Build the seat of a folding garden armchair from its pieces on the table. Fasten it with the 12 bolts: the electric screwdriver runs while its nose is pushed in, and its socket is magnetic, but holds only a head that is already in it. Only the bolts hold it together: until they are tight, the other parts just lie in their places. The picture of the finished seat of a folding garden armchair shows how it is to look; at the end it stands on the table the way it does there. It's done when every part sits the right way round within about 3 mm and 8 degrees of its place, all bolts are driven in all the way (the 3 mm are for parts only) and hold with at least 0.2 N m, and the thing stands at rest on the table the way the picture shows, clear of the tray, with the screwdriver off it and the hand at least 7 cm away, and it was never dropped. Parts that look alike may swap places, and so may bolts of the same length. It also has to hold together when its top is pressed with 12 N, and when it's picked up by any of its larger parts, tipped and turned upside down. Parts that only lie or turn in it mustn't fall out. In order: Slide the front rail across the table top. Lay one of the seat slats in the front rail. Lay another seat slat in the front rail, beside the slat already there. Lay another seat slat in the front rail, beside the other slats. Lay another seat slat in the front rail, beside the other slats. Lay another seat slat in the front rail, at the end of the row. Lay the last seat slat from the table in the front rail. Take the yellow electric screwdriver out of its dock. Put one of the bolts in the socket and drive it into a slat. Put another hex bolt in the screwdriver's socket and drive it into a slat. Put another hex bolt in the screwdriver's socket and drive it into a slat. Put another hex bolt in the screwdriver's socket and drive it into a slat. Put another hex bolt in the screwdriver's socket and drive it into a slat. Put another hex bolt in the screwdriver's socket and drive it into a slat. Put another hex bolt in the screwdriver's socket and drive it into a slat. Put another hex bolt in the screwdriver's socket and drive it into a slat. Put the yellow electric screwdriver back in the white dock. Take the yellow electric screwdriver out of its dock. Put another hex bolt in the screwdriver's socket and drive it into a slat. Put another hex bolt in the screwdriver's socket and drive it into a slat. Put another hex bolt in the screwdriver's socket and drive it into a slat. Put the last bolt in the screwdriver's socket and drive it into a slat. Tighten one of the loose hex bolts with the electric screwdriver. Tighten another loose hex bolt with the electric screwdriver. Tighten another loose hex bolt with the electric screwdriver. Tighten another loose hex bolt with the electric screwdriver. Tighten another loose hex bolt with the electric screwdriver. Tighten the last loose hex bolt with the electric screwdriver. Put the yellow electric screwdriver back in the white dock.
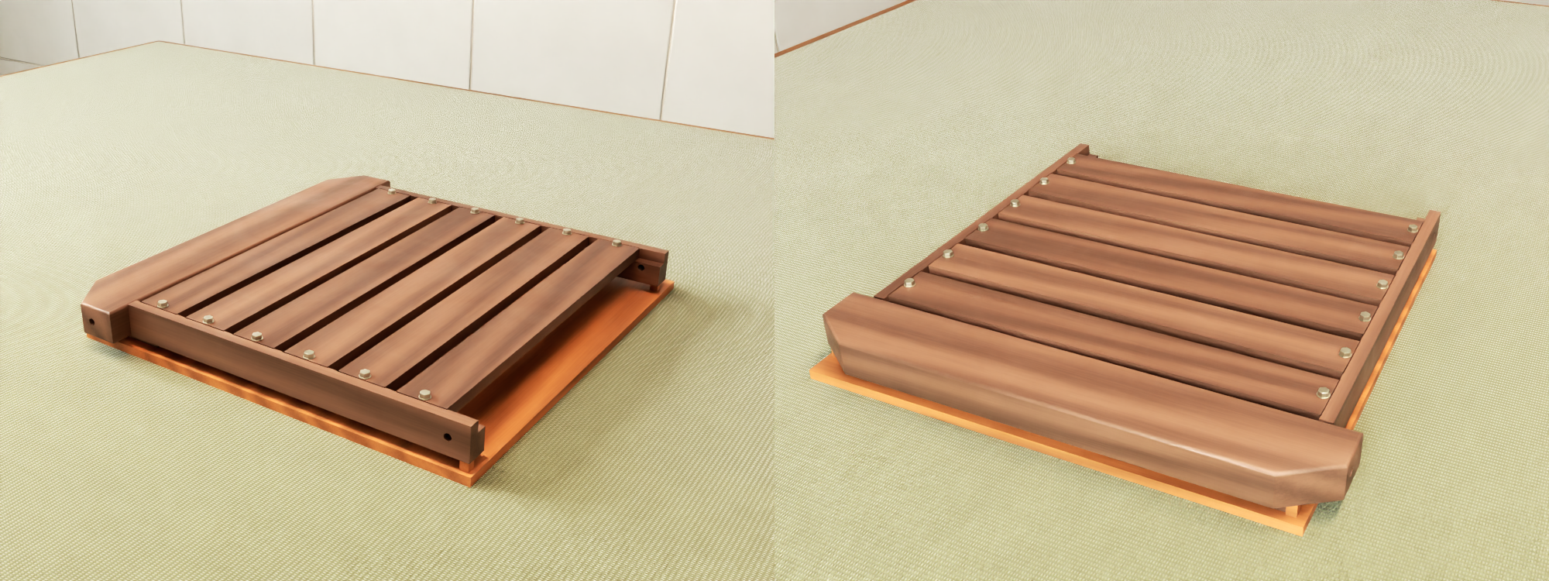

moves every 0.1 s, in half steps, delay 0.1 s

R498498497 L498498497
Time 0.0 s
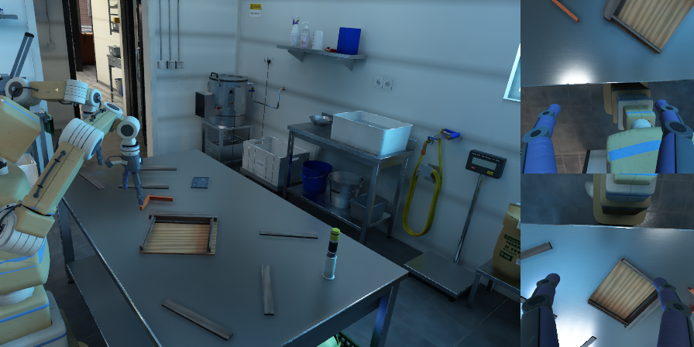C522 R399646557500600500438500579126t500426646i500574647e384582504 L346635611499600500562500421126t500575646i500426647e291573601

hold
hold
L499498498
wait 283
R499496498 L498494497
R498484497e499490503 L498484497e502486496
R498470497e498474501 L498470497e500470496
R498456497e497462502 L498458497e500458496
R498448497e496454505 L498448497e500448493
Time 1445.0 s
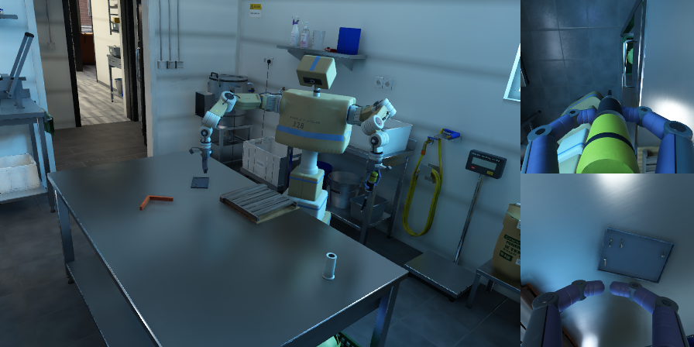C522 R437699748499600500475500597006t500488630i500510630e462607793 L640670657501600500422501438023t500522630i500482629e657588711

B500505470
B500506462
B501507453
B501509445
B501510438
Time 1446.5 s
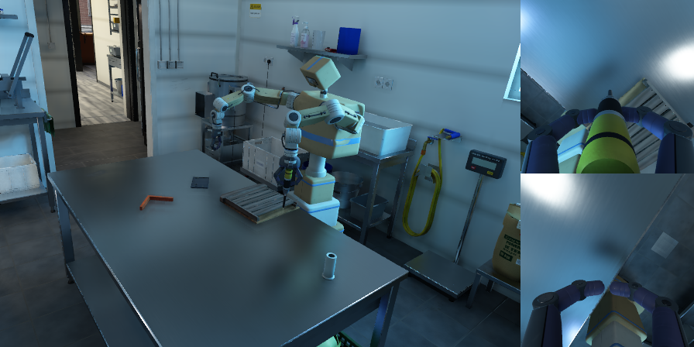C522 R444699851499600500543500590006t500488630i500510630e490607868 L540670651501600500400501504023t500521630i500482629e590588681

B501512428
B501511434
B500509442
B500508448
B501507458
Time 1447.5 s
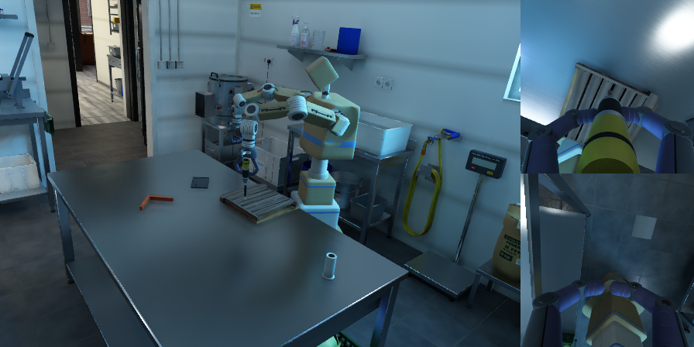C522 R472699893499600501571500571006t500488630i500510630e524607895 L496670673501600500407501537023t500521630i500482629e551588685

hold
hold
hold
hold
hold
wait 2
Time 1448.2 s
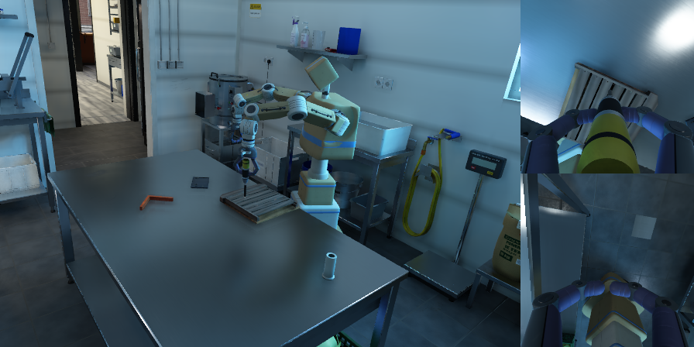C522 R472699893500600501571500571006t500488630i500510630e524607895 L496670673501600500407501537023t500521630i500482629e550588685

hold
hold
hold
hold
hold
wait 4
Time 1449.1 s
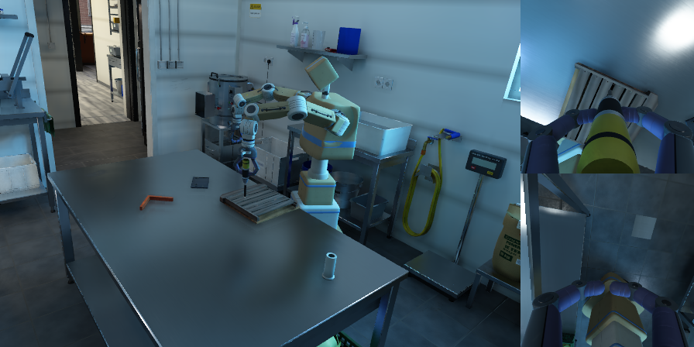C522 R472699893500600501571500571006t500488630i500510630e524607895 L496670673501600500407501537023t500521630i500482629e550588685

hold
hold
hold
hold
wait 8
L506502501494500502500
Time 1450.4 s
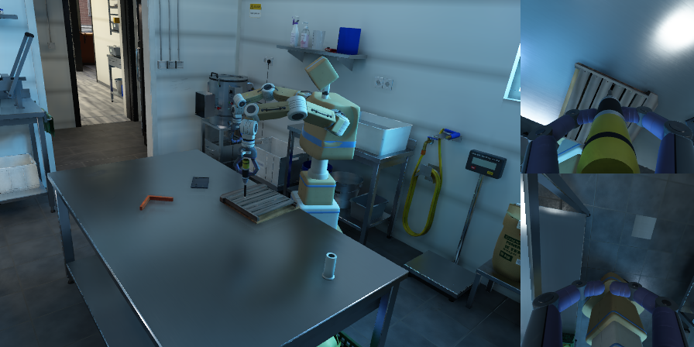C522 R472699893500600501571500571006t500488630i500510630e524607895 L496670673501600500407501537023t500521630i500482629e550588685

L507512503485500502500
L507516503481500503500
L507514503483500504500e494514499
L504508502489500502500
L506506501
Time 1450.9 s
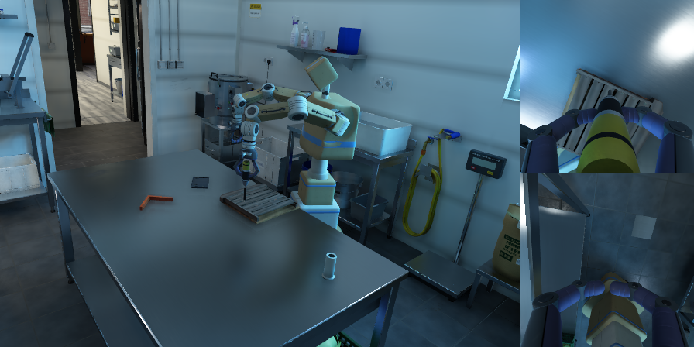C522 R472699893500600501571500571006t500488630i500510630e524608895 L496673673499599488407503536022t500521630i500482629e551588684

L504504502
L504504502
L503502501
L504502500
hold
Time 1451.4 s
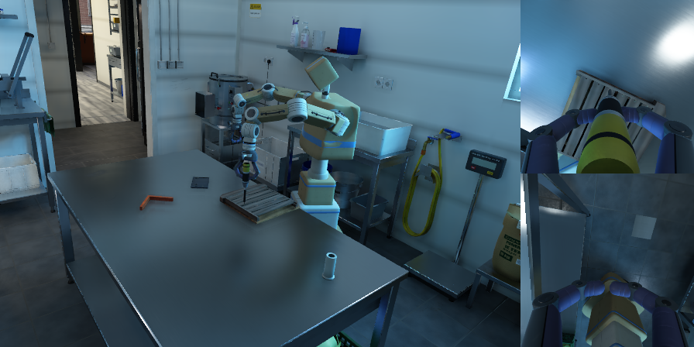C522 R472699893500600501571500571006t500488630i500510630e524608895 L497676673499599486407504536022t500521630i500482629e551590684

hold
L503496501
hold
hold
hold
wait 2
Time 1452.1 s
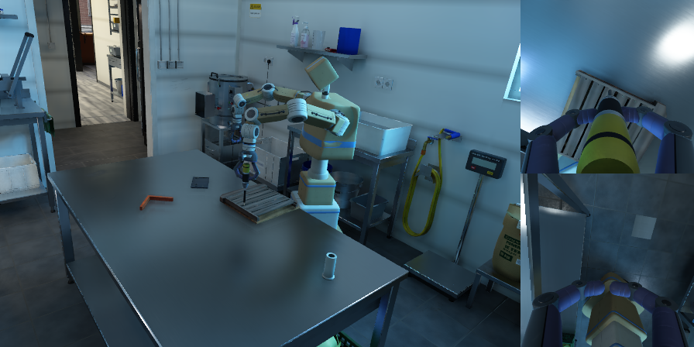C522 R472699893500600501571500571006t500488630i500510630e524608895 L497676673499599486407504536022t500521630i500482629e551590684

hold
hold
hold
hold
hold
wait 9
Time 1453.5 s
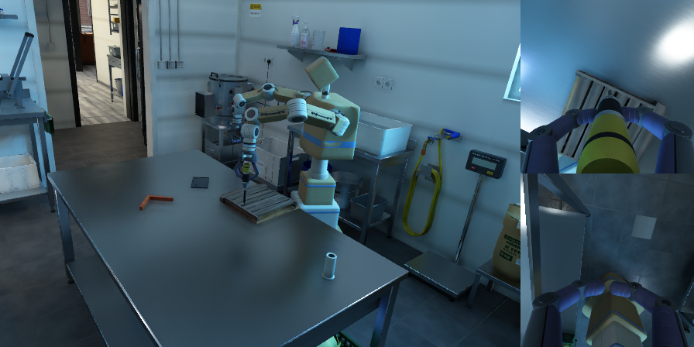C522 R472699893500600501571500571006t500488630i500510630e524608895 L497676673499599486407504536022t500521630i500482629e551590684

hold
hold
hold
hold
hold
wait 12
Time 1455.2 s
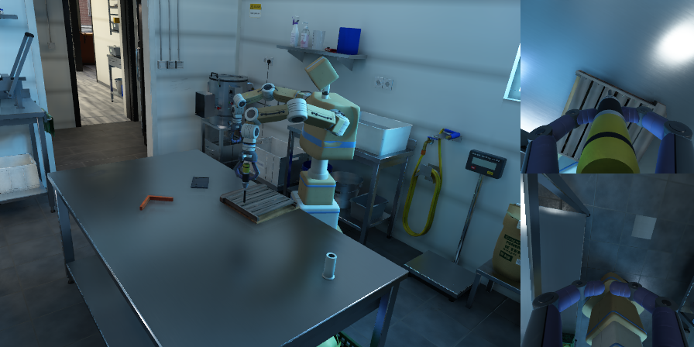C522 R472699893500600501571500571006t500488630i500510630e524608895 L497676673499599486407504536022t500521630i500482629e551590684

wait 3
Li500528478
hold
L504500502
L504506502
L506508501
L504508500
L503506501
L504504502
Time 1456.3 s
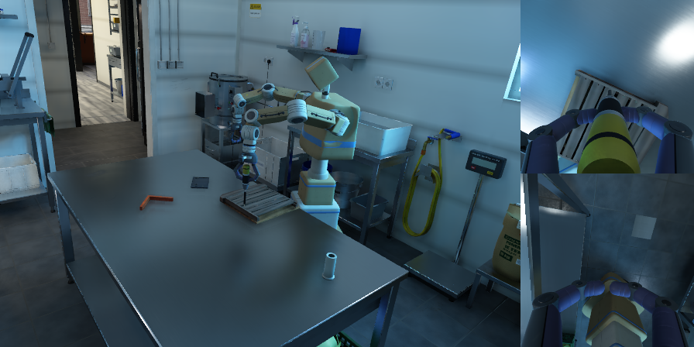C522 R472699893500600501571500571006t500488630i500510630e524608895 L497678673499599486407504536022t500521630i500482629e551592683

L504502502
L506502501
L504500500i500528479
hold
L502496499
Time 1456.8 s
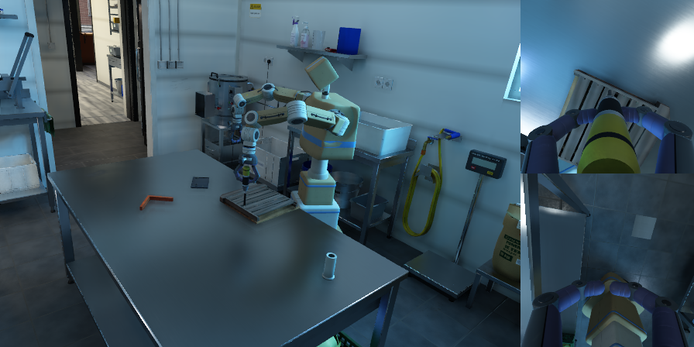C522 R472699893500600501571500571006t500488630i500510630e524608895 L497680673499599486407504536022t500521630i500482629e550592683

L502496499
L504496500
L507496500
L507496503
hold
